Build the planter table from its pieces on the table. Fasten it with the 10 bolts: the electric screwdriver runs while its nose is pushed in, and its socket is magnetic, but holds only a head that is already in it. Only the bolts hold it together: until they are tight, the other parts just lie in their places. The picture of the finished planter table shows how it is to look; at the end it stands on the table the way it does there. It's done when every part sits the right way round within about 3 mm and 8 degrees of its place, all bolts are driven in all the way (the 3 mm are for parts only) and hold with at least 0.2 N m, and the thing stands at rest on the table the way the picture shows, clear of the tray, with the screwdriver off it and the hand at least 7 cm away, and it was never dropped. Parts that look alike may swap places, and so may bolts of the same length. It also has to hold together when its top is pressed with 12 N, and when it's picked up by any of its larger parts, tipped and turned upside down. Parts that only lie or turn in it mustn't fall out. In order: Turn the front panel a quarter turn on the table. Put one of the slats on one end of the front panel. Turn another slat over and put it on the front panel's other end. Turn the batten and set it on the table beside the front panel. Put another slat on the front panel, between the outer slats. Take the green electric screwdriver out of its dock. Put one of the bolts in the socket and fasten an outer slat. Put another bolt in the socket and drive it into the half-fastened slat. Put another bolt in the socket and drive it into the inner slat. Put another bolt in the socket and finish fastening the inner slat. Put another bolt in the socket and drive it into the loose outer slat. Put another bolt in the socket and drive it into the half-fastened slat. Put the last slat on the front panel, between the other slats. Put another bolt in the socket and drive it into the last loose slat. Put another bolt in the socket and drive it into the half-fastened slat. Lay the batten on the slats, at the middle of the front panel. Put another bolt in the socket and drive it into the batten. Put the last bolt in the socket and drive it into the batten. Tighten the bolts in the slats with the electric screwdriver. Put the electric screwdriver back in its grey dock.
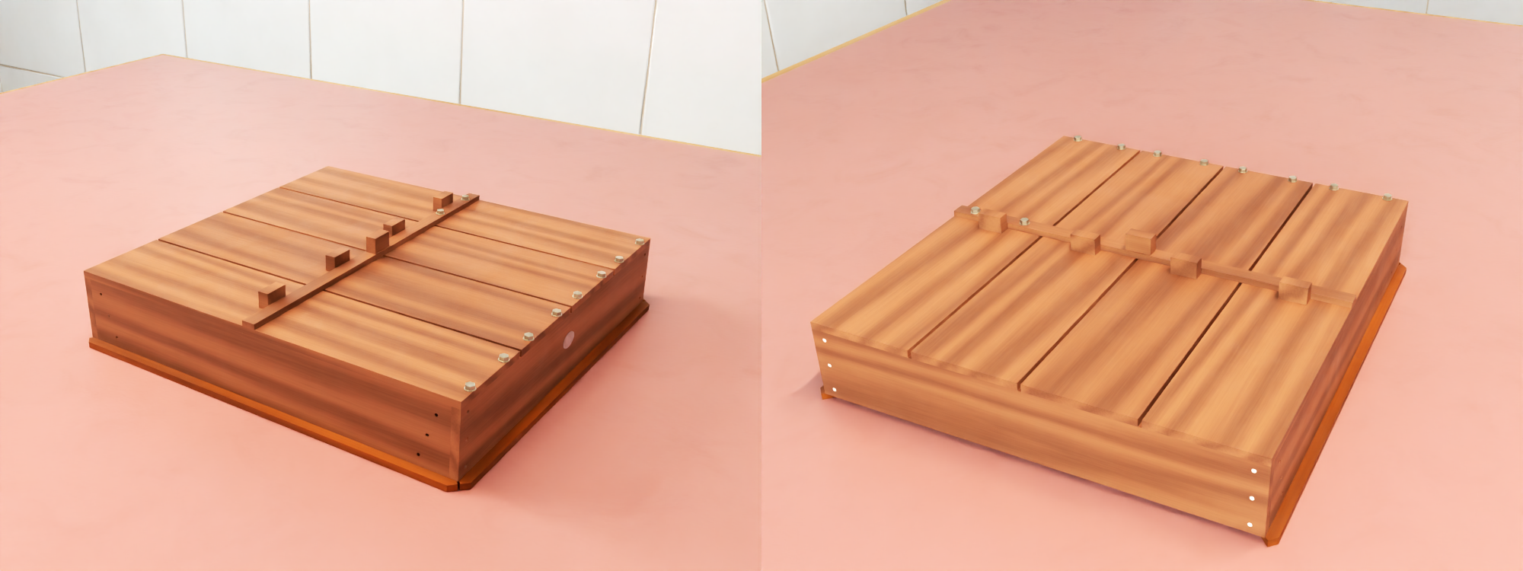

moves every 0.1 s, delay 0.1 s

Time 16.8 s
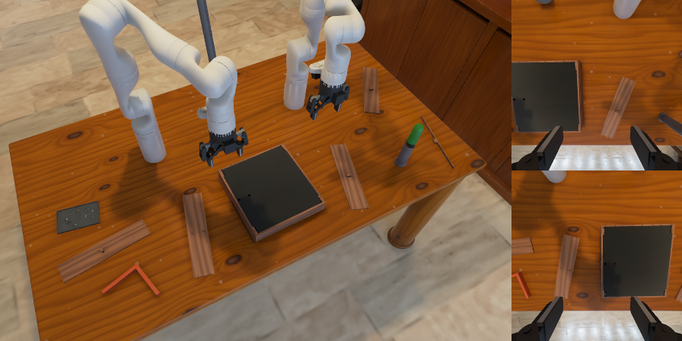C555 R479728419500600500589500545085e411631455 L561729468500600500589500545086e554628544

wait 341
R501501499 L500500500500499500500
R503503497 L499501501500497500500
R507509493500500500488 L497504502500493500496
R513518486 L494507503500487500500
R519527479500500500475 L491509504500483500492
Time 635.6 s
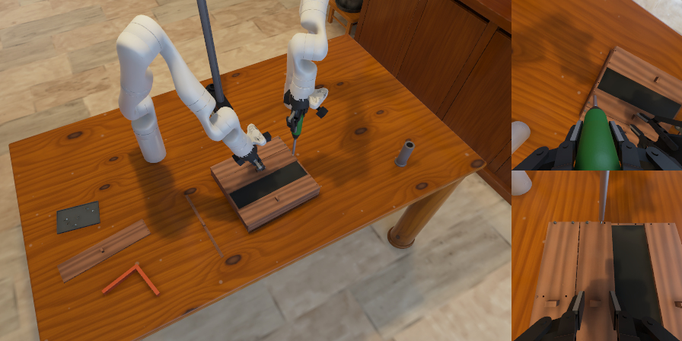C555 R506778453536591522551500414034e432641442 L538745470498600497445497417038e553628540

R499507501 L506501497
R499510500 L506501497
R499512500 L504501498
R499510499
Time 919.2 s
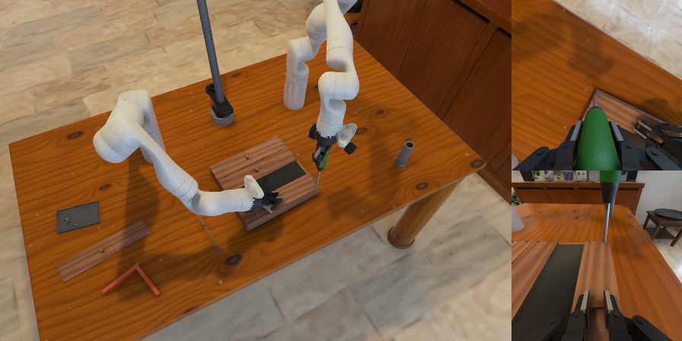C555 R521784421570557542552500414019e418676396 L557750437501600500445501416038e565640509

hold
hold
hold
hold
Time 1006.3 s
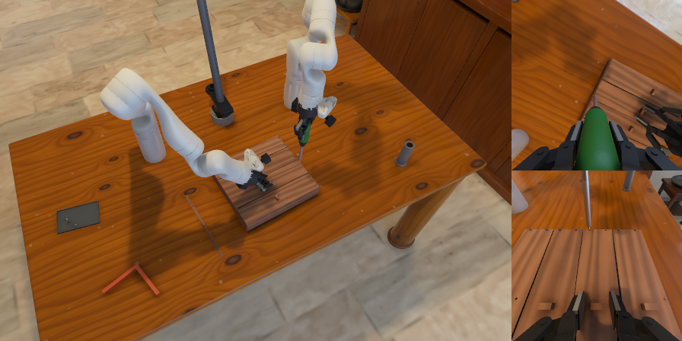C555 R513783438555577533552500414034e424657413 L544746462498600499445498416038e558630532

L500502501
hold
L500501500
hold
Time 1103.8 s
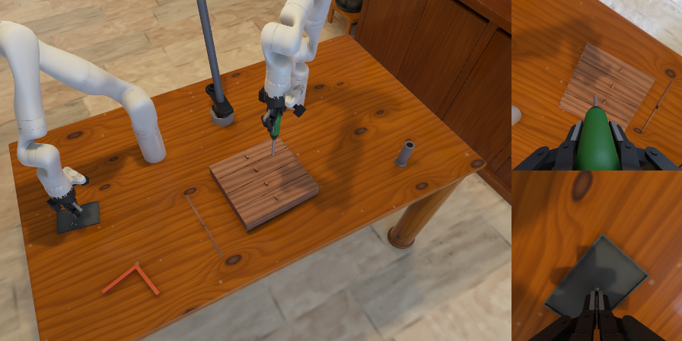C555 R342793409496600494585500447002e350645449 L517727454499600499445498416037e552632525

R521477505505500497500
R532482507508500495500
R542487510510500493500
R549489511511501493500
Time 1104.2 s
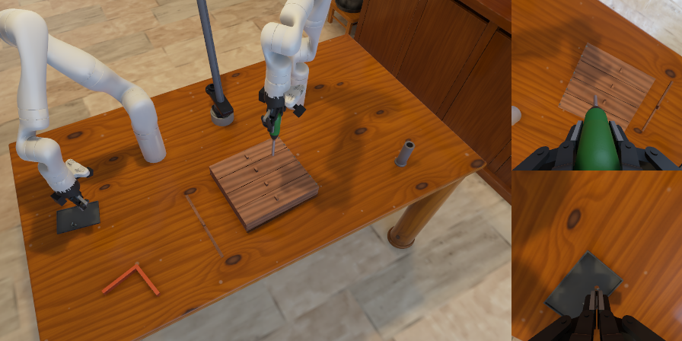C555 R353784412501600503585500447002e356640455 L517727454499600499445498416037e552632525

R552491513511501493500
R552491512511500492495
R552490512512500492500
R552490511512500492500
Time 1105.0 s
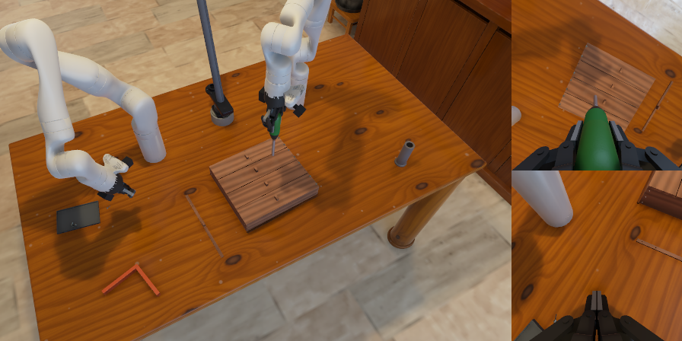C555 R397775421521592533584500446000e363641444 L517727454499600499445498416037e552632525

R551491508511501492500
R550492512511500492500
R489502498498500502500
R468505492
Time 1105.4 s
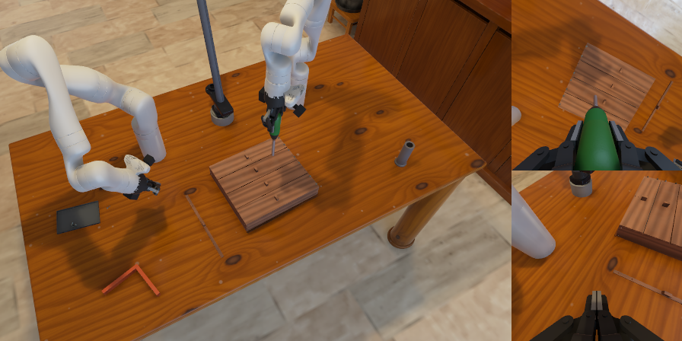C555 R417771425529584546585500447000e365646433 L517727454499600499445498416037e552632525

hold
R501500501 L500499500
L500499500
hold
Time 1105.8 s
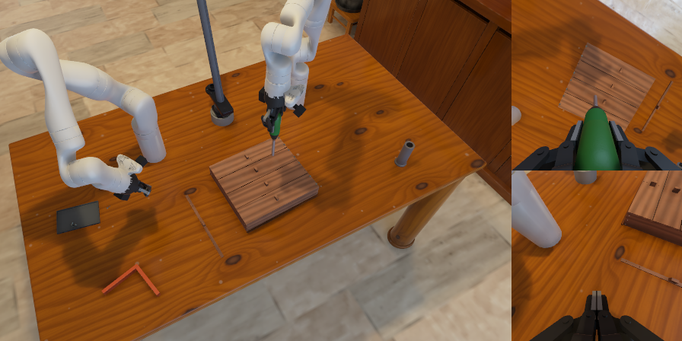C555 R408773423526588541584501445000e364644437 L517727454499600499445498416037e552632525

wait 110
R500500500500501500500
R499500499500502501500
R496501499501507504500
R492502499502515508500
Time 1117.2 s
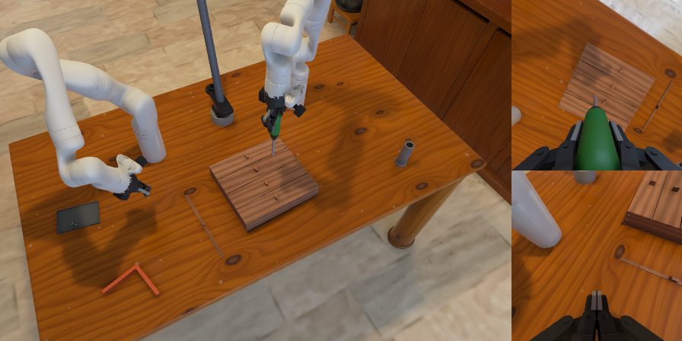C555 R408773422526588540583501444000e364644437 L517727454499600499445498416037e552632525

R489503500503521511500
R488503499503525512500
R487503499504527513514
R486504499504528513506
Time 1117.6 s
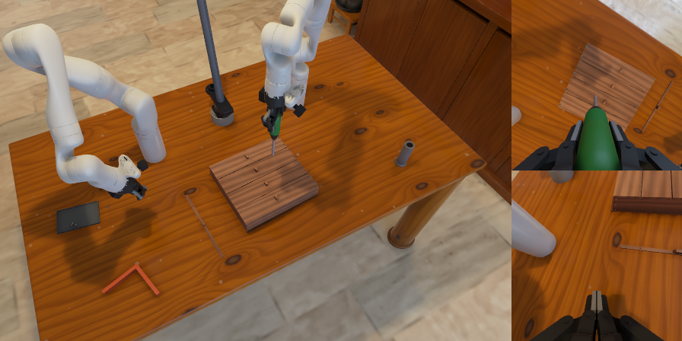C555 R404774422524590537562515423000e368641440 L517727454499600499445498416037e552632525

R486504499503528513500
R486504499503529513500
R487503499502528513500
R487503499502528512500
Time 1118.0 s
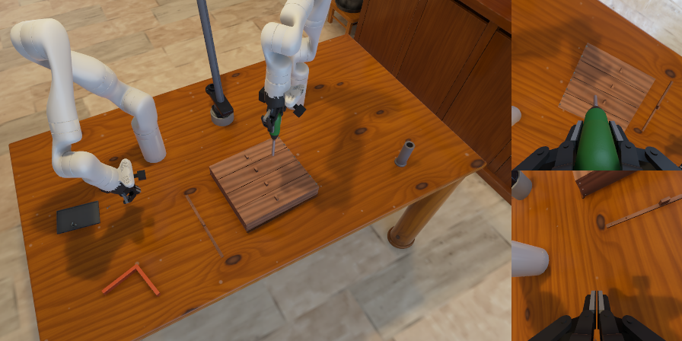C555 R398776422521592532520528406002e374638442 L517727454499600499445498416037e552632525

R487504499502528511505
R486505500502529511500
R486504500502529511500
R485504499501529510500
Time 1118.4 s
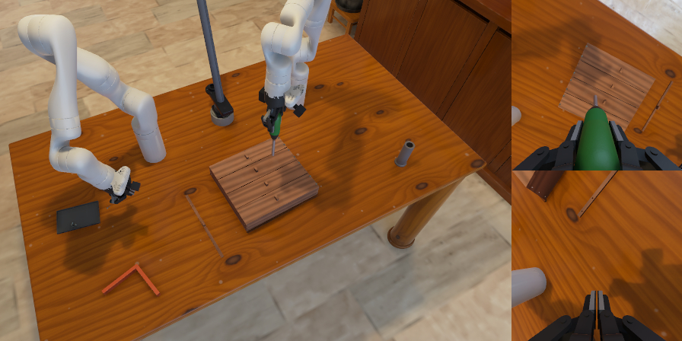C555 R392777422518595527474531409004e378637444 L517727454499600499445498416037e552632525

R486503500501528510500
R486503501501529510500
R486503501501529509500
R487504501500530509500
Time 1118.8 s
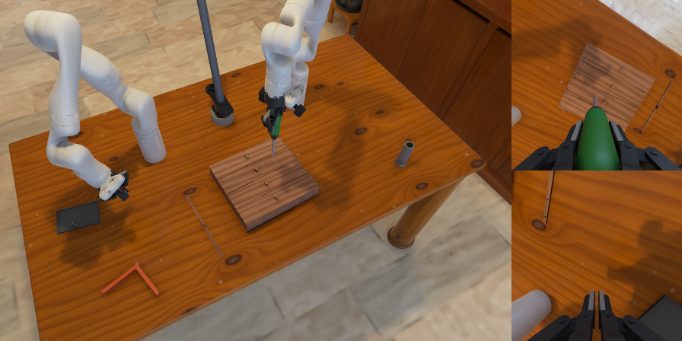C555 R386779422515596522433526431004e381635445 L517727454499600499445498416037e552632525

R487504499500530509504
R486503500500530508500
R486503501500531508500
R486504500499532507500
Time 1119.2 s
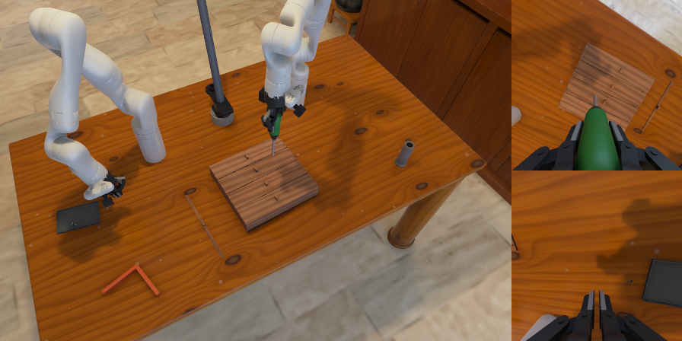C555 R380781422512598517407516468006e384635446 L517727454499600499445498416037e552632525

R485504499499532507500
R485504500499532507500
R485505500499532507503
R486506500499532506500
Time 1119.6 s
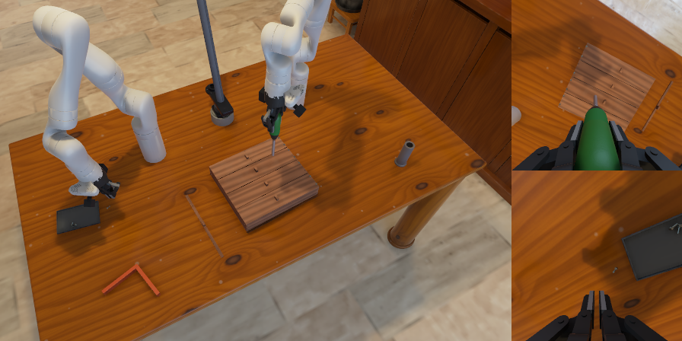C555 R374782422508599511402506516006e386634446 L517727454499600499445498416037e552632525

R488509500499529505500
R489514500498522504500
R493518501499514502500
R496520502500507501500
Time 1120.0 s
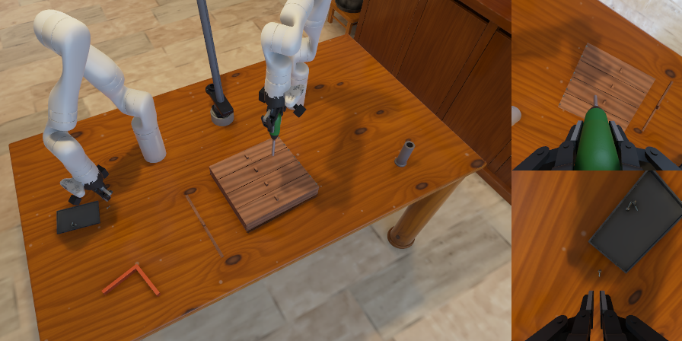C555 R368787422504600506417500556008e387636442 L517727454499600498445498416037e552632525

R499518501
R500511500
R501505500499500500500
hold
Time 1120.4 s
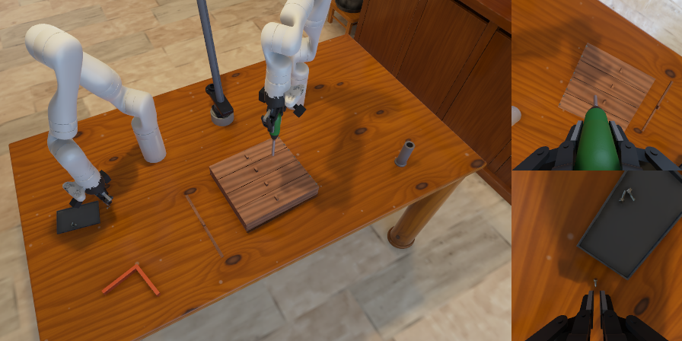C555 R367794422504600506421499561008e383640435 L517727454499600498445498416037e552632525

hold
hold
hold
hold
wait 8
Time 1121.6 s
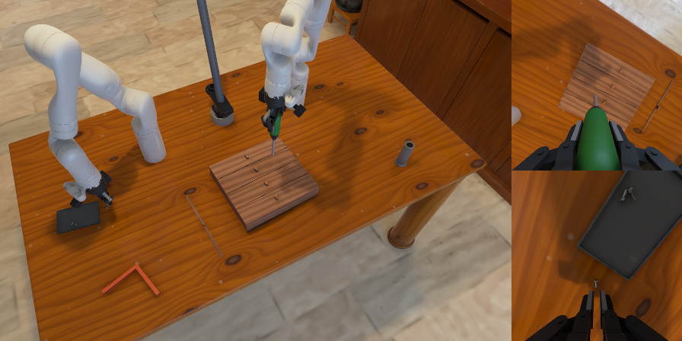C555 R368794422504600505421500561008e382640435 L517727454499600499445498416037e552632525

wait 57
R500502500
R500504500
R501507500
R501509501
R501509501
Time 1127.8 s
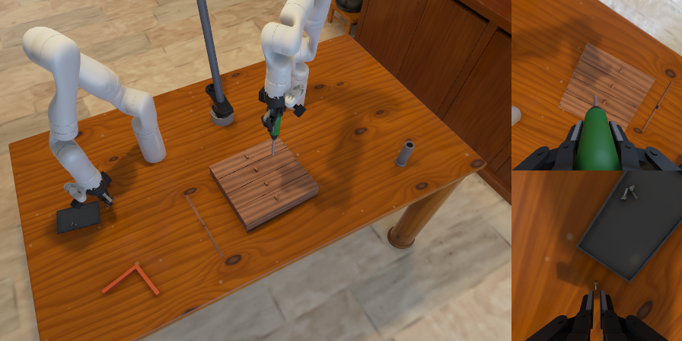C555 R368796422504600505421500561008e381641433 L517727454499600498445498416037e552632525

R500507500
R500505500
R500503500
hold
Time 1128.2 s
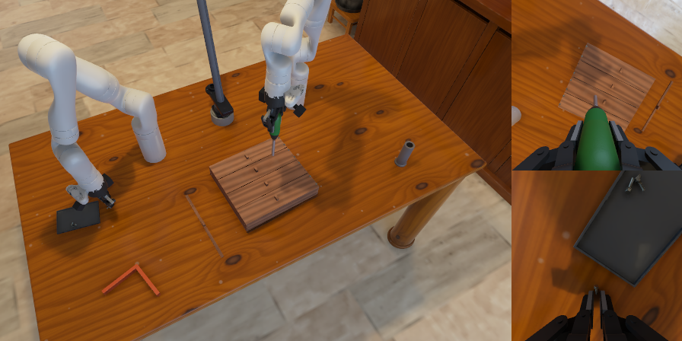C555 R368799423504600505421500561008e378643430 L517727454499600498445498416037e552632525

R500501500500500500492
hold
hold
hold
hold
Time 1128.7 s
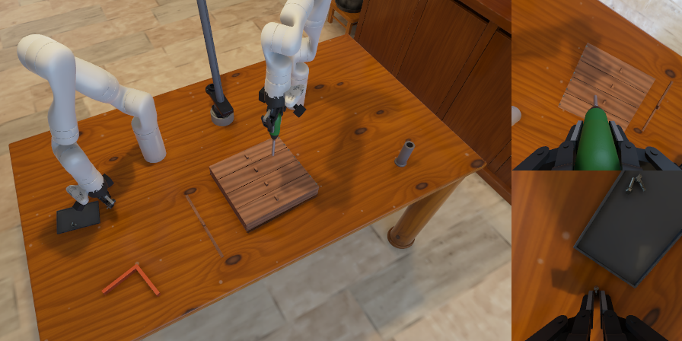C555 R368799422504600505421500561008e378643430 L517727454499600499445498416037e552632525

hold
hold
hold
hold
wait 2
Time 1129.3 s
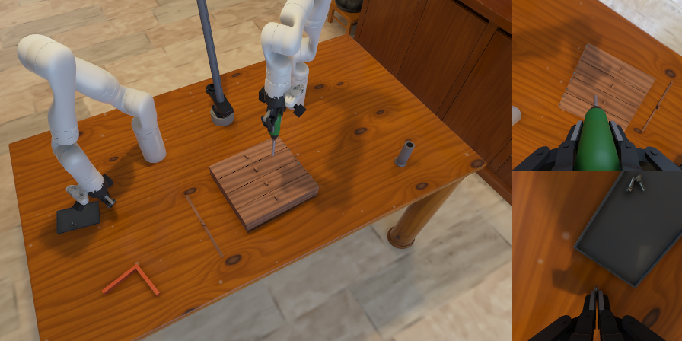C555 R368799422504600505421500561002e378643430 L517727454499600499445498416037e552632525

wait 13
R501500500
R501498500
R501490500
R500480499
R504475497501497499500
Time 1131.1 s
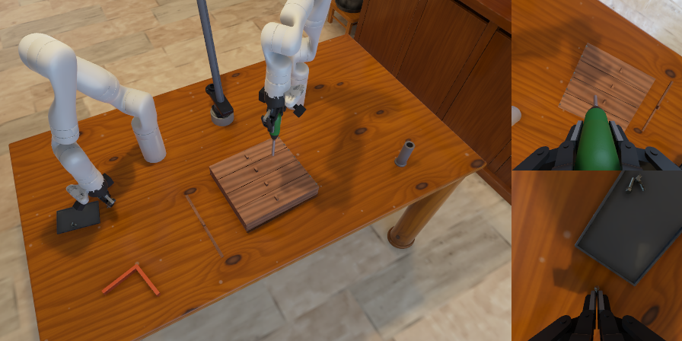C555 R368798423504600505421500561002e380642432 L517727454499600499445498416037e552632525

R511476496503492498500
R523481493505484496500
R535487489506476492500
R544492488507471490500
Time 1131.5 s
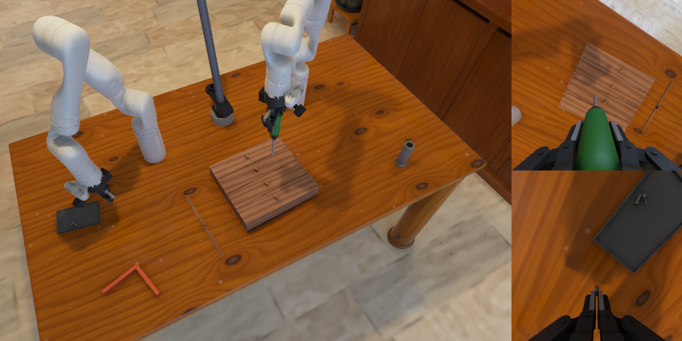C555 R373788421507599509414501551002e388637439 L517727454499600499445498416037e552632525

R549495491507470488500
R552496495507470487500
R552496498506471485500
R552497502504473484500
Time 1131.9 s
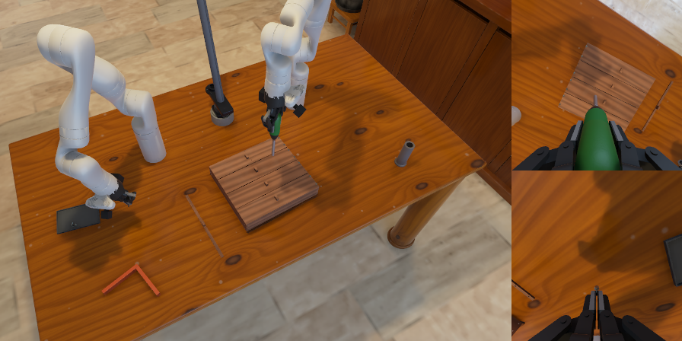C555 R393784417515596523401513510002e391639434 L517727454499600499445498416037e552632525

R552497506503473484500
R552497510503473483500
R551497513503474482500
R549497518503474480500
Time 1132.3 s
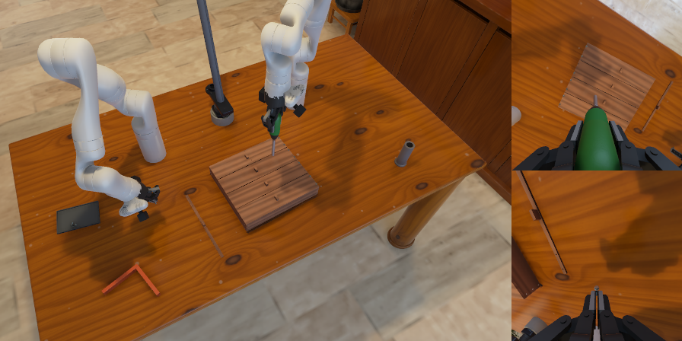C555 R415783419524590536411535471002e392643428 L517727454499600498445498416037e552632525

R548496522502474478500
R548495523501474476500
R547494519500474475500
R548493515499475474500
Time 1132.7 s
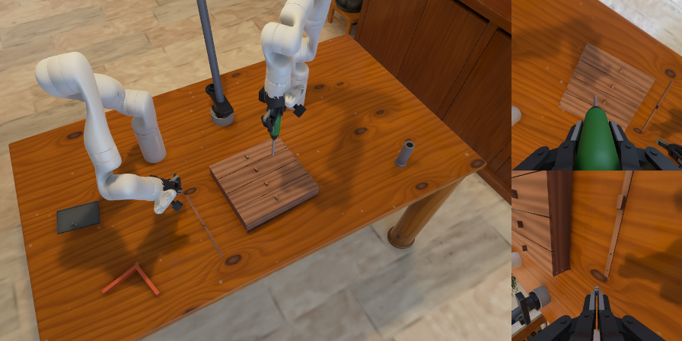C555 R436781427532580550443559442002e390649420 L517727454499600498445498416037e552632525

R549493513499476473500
R550494511499477472500
R551494508498479471500
R552495508497480470500
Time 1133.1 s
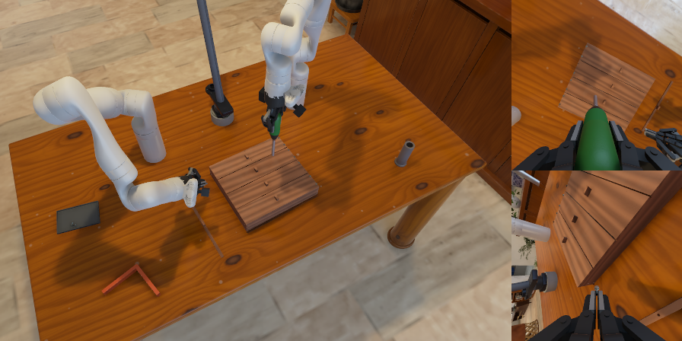C555 R457778432540567562493570429002e388660407 L517727454499600498445498416037e552632525

R552496508497481469500
R552496507497483469500
R551495506496484468500
R552493506495485468500
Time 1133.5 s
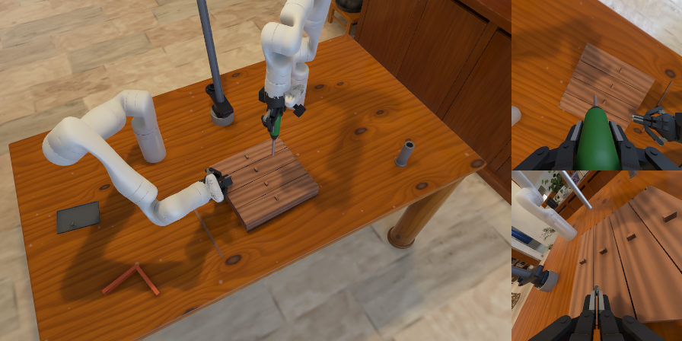C555 R479777435547551572544557431002e388680392 L517727454499600498445498416037e552632525

R552493506495487468500
R550494508495489469500
R546495509495492470500
R539496512496495477500
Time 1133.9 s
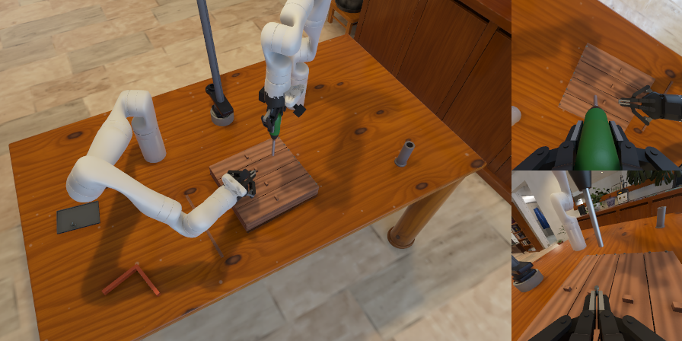C555 R501774438551534579578522441002e395704382 L517727454499600498445498416037e552632525

R529498517498497486500
R521499521499499493500
R516500521
R511500516
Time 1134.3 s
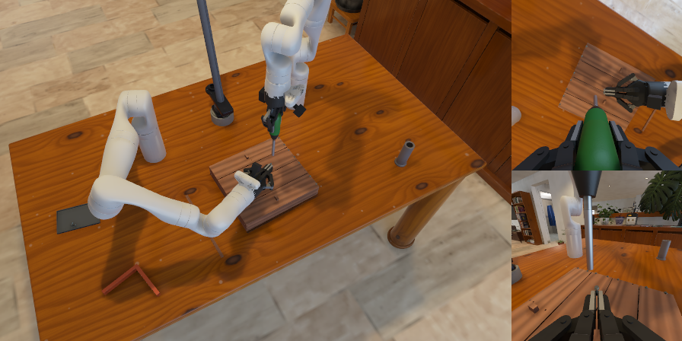C555 R515773445553525581584500446002e403717379 L517727454499600498445498416037e552632525

R506500508
R502500503
hold
hold
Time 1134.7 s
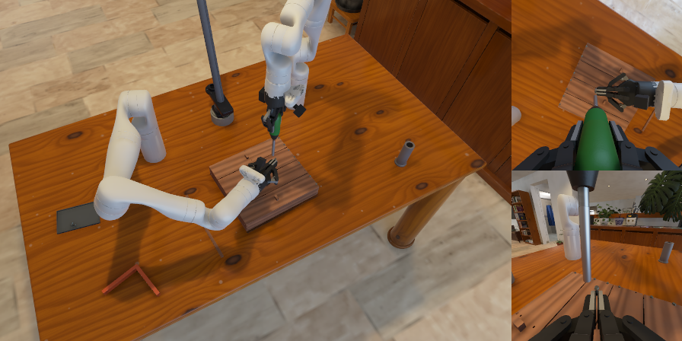C555 R519773450553524581584500445002e406718379 L517727454499600499445498416037e552632525

hold
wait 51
L501500499
L504502497
L506504496
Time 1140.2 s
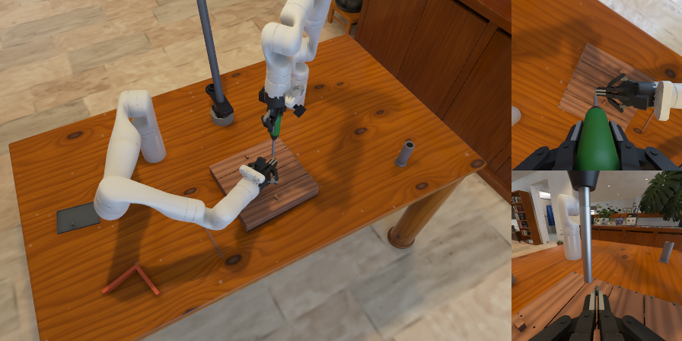C555 R518773450553525581584500445002e406718379 L517728454499600498445498416037e552632525

L506504497
L503503498
L501502499
L500502499
